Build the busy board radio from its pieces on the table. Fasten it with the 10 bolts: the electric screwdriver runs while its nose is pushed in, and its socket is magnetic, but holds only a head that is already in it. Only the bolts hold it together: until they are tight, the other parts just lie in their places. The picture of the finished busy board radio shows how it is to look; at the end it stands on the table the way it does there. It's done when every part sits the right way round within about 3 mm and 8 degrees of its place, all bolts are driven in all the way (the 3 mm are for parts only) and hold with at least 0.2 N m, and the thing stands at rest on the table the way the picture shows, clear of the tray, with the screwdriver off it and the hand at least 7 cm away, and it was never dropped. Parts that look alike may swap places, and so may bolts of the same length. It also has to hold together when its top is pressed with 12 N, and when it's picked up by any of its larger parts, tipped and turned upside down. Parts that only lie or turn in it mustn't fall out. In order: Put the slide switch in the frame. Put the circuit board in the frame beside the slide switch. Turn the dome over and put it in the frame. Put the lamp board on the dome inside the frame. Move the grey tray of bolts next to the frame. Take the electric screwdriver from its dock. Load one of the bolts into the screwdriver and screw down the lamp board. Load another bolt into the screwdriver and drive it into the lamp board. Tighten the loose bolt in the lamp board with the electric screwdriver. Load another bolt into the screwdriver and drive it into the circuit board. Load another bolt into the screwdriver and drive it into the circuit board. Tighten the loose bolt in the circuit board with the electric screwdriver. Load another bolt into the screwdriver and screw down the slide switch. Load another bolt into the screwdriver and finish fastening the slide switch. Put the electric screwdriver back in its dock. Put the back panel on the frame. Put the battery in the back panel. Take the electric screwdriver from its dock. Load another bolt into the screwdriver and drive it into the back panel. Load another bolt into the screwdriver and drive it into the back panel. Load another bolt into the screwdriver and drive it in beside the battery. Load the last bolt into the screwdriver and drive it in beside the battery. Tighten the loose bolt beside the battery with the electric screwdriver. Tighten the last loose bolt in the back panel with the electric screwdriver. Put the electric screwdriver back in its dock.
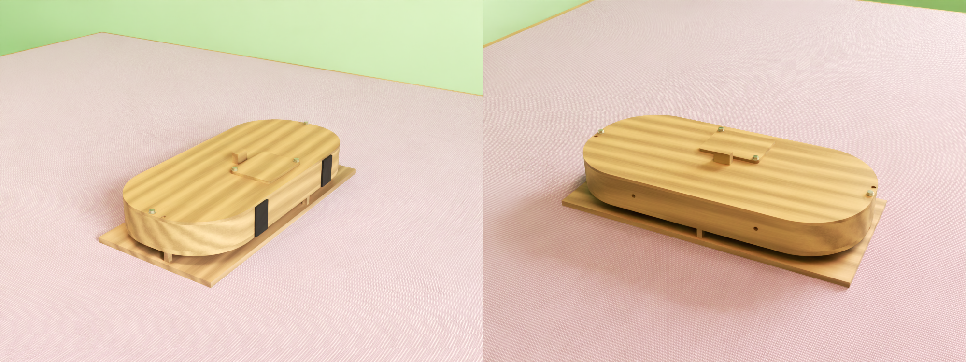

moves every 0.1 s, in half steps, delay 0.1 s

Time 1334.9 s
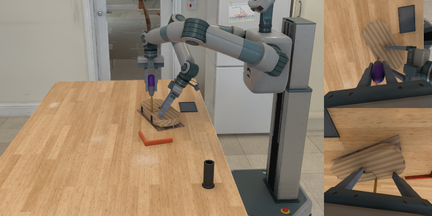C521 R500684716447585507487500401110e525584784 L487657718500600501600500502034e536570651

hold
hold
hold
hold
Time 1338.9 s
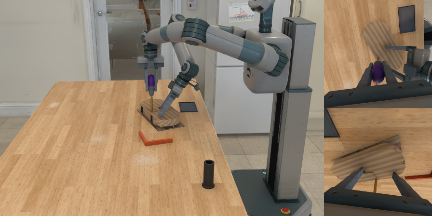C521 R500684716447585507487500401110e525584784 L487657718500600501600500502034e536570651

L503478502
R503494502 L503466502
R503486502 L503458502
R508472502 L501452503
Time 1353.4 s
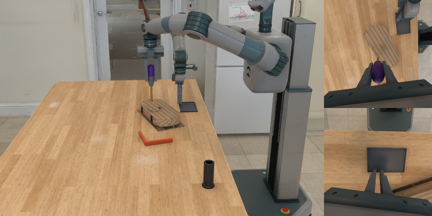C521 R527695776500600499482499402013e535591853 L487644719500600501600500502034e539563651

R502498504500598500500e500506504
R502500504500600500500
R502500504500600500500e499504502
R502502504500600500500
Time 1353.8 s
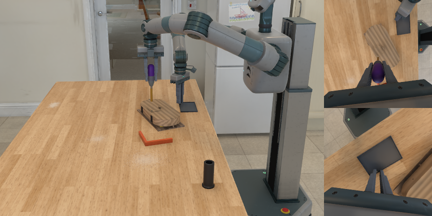C521 R527695777500600499432499426013e535592854 L487644719500600501600500502034e539563651

R502500504500598500500
R502500504500594500500e501506505
R504500505500586500500
R504500505500574500500
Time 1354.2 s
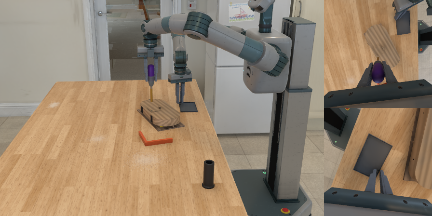C521 R527696777500600499404500473013e536593854 L487644719500600501600500502034e539564651

R503498502500556500500
R502498501500536500500
hold
R502498501500508500500
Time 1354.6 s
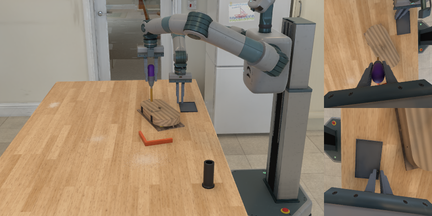C521 R527696778500600499400500503013e536593855 L487644719500600501600500502034e539564651

hold
hold
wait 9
R501500498
R502504497
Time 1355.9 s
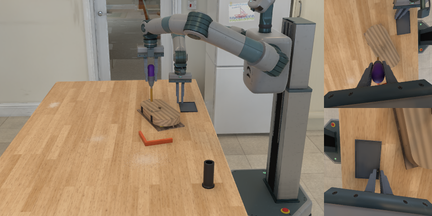C521 R527696778500600499400500505013e536594855 L487644719500600501600500502034e539564651

R503508495
R504508498
R504506498
R503504499
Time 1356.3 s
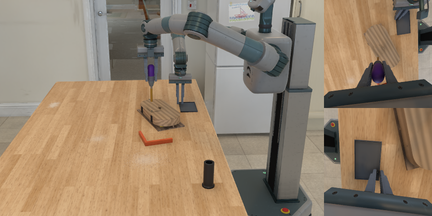C521 R527697778500600499400500505013e535594855 L487644719500600501600500502034e539564651

R503504499
R503504499
R503498499
hold
hold
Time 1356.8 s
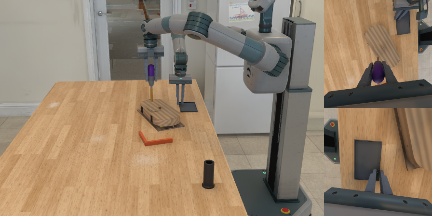C521 R527698778500600500400500505013e535595855 L487644719500600501600500502034e539564651

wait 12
R500500500
R500502500
R500504500501500498500
R503498499500500500500
hold
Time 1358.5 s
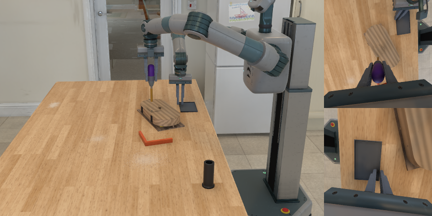C521 R527698778500600500400500505013e535595855 L487644719500600501600500502034e539564651

hold
hold
hold
hold
hold
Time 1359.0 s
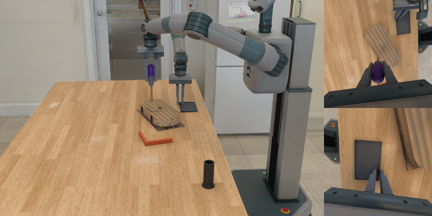C521 R527698778500600499400500505013e535595855 L487644719500600501600500502034e539564651

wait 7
R500498500
hold
R502500501
hold
R503500499501500498497
hold
R503500499500500500497
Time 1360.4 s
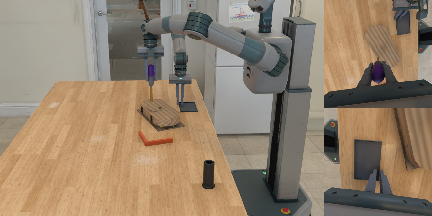C521 R527698778500600499400500505010e535595855 L487644719500600501600500502034e539564651

hold
R502500501500500500497
hold
hold
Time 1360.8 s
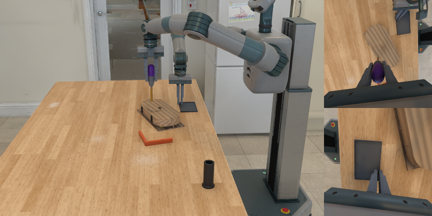C521 R527698778500600500400500505006e535595855 L487644719500600501600500502034e539564651

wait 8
R503498499
R503494499
R507490499
R514488499
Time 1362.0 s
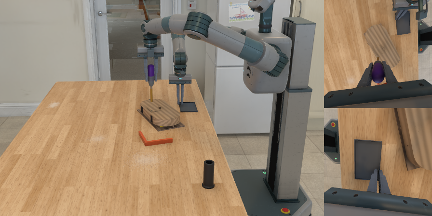C521 R527698778501600500400501505006e535595855 L487644719500600501600500502034e539564651

R524488502
R531490502
R535494504
R534500501
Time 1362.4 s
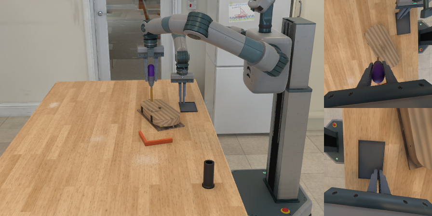C521 R531696778501600500400501505006e536594855 L487644719500600501600500502034e539564651

R527504501
R518508501
R509508500
R505506499
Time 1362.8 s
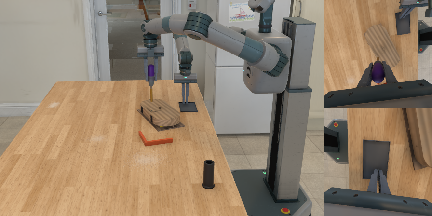C521 R535697778501600500400501505006e536595856 L487644719500600501600500502034e539564651

R504504498
R504502498500500500507
hold
hold
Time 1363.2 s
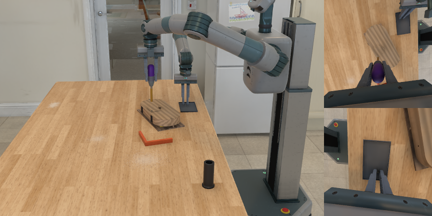C521 R535698778501600500400501505013e536596856 L487644719500600501600500502034e539564651

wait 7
R503498499500500500504
R503494499
R502490501500500500511
R500484500
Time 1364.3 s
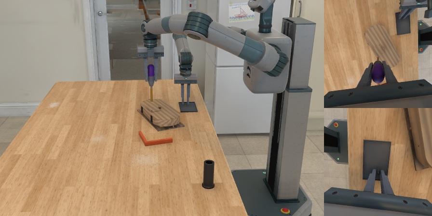C521 R535698778501600500400501505017e536596856 L487644719500600501600500502034e539564651

R500480500502500501517
R501480498
R501482498500500500507e501484498
R501484498
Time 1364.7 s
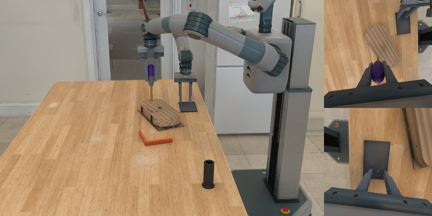C521 R535695778501600500400501505043e536594856 L487644719500600501600500502034e539564651

R502488501
R502492501
hold
hold
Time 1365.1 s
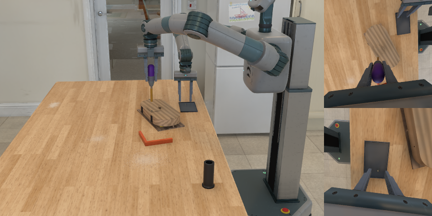C521 R535693778501600500400501505050e537592856 L487644719500600501600500502034e539563651

hold
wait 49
R503498499500498500503
R501498498500488500500
R501498498500476500493
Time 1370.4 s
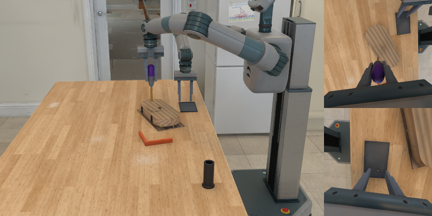C521 R535693778501600500400501505053e537592856 L487644719500600501600500502034e539563651

R502500497499456502500
R503500495499440502497
R503500495499426502500e496496491
R501500494499422502496
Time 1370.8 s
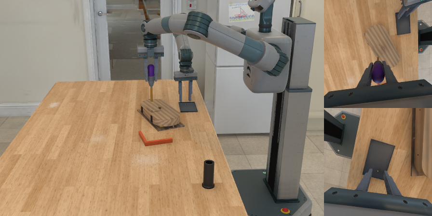C521 R535693778501600499402500480042e537592856 L487644719500600501600500502034e539563651

R500500496500420500500
R500502496500420500497
R500500496500418500500
R500500496499418502497e499496493
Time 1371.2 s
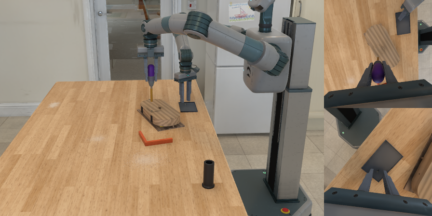C521 R535694777500600499421500439035e536591855 L487644719500600501600500502034e539563651

R502500497499418502500
R502500497499418502497
R502498497499418502500
R500500496499420502496e495494493
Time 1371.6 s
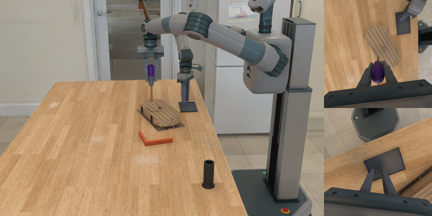C521 R535694777500600499457499409029e536591854 L487644719500600501600500502034e539564651

R500500496499420502500
R500500496502420501497
R503502495502418501500
R503500495502418501497
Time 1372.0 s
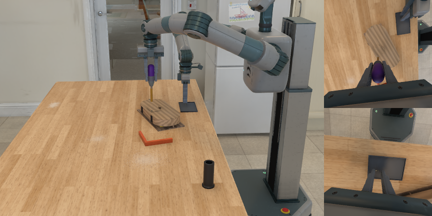C521 R534694776500600499502499400022e536590854 L487644719500600501600500502034e539563651

R502500497499418502500e499496495
R502500497499418502496
R502500497499418502500
R502500497499418502497
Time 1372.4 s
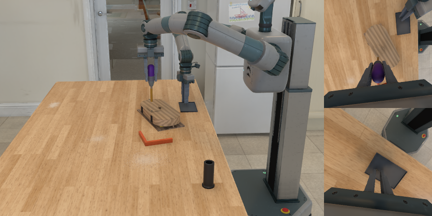C521 R534695775499600498547499412015e535589853 L487644719500600501600500502034e539563651

R500500496499420502500
R500500496501420503497e499496493
R502502497501426503500
R502504497502434501500
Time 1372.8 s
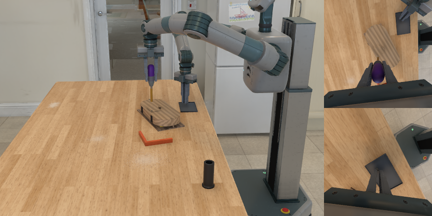C521 R534695775499600498581499442009e535589852 L487644719500600501600500502034e539563651

R502506497500452500500
R501508498500470500500
hold
hold
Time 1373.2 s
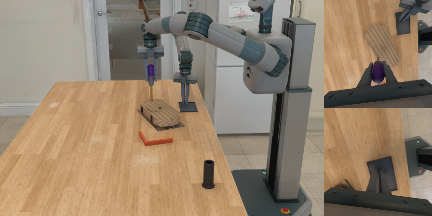C521 R534696774500600498594500465009e535589851 L487644719500600501600500502034e539564651

hold
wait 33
R501500498502498501500
hold
R500502500
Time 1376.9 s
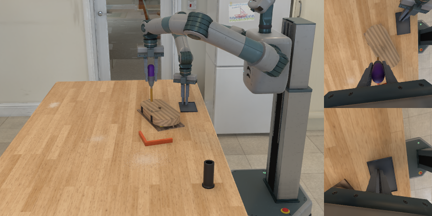C521 R534697774499600498594500467009e535590851 L487644719500600501600500502034e539564651

R502502501
R502504501
R503506499
R503506499
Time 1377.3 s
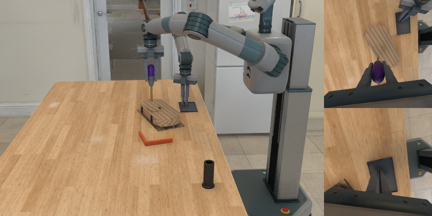C521 R534697775499600498594500467009e534590850 L487644719500600501600500502034e539564651

R503506499
R503504499
R503504499
R503504499
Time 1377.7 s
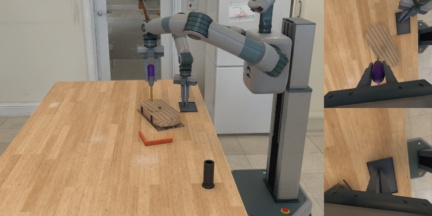C521 R534699774499600498594500467009e534591850 L487644719500600501600500502034e539564651

hold
R503498499
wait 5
R501498498500500500497
hold
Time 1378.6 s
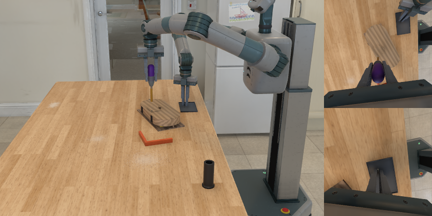C521 R534699774499600498594500467009e534591850 L487644719500600501600500502034e539564651

R501498498500500500497
hold
hold
R502498501500500500507
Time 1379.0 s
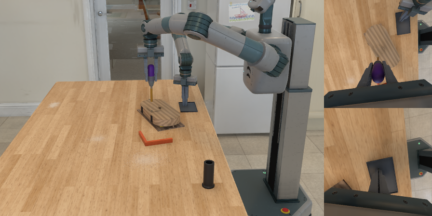C521 R534699774499600498594500467002e534591850 L487644719500600501600500502034e539564651

hold
hold
hold
hold
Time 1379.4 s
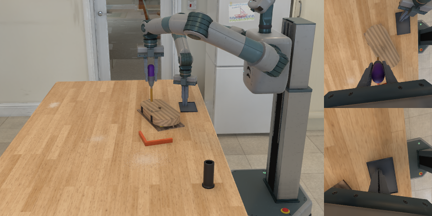C521 R534699774500600498594500467002e534591850 L487644719500600501600500502034e539564651

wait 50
R503498499499500502504 L503496499500500500504
R501492498
R501486498
R501474498498504499500
R504464498497508498500
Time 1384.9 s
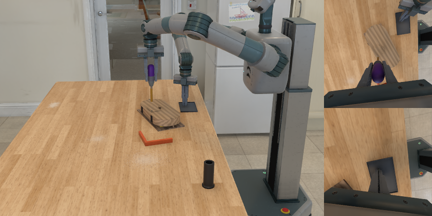C521 R534698774499600498594500467002e534591851 L487644719500600501600500502034e539564651

R504458498492524493500
R505458499487542490500
R504462498481566485500e535502557 L511496504503504502500
R502470497475586479500 L524494511505512503500
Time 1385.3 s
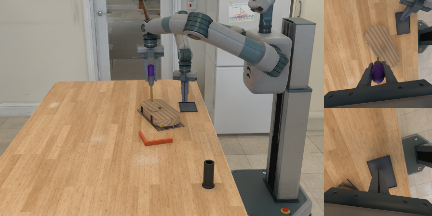C521 R534692774501600494590496457002e537588855 L487644719500600501600500502034e539564651

R503478495472600472500e547526575 L547490522512522507500
R501480494470608467500 L570486535518534508500
R503482495473610459500 L594480549523546513500
R503480495474608453500e550536570 L610476558526554515500e524500442
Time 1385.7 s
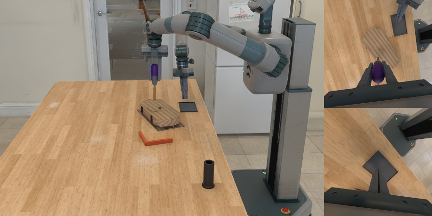C521 R534688774508597477555477420002e544591866 L493644722497600506600503492034e541564647

R503480495475606447500 L620474564529558519500
R503480495475604442500 L625476567529560519500
R504480493478600437500e545536551 L626476565529560521500e520508454
R503480495480598431500 L625478564527560525500
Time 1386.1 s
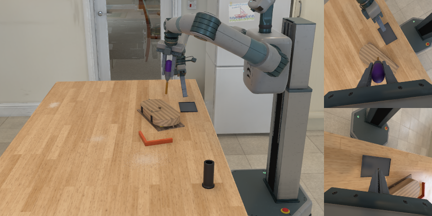C521 R535685773514589457490458410002e553597877 L511640732492597523592517463034e545563637

R503480495483592426500 L621480562526556527500
R500478496483588421500e534532533 L614486563525552526500e506504485
R500478496485580422500 L595498559521542524500
R500480496487570426500 L571512552515532518500
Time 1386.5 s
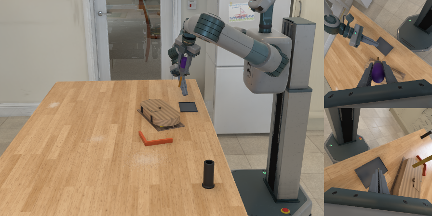C521 R535682772520576438431466436002e560603884 L530637743488591540572536441034e548563632

R502484497491556439500 L544526544510520510500
R502488497494540455500 L520538537506512506500
R501490498495524472500 L504544530
L498542524
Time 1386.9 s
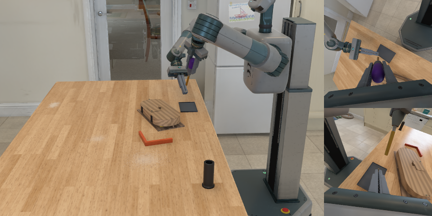C521 R534679772522564426406494467002e564606888 L539641751487587548560545434034e545564635

L496534519
L499524513
L501514507
hold
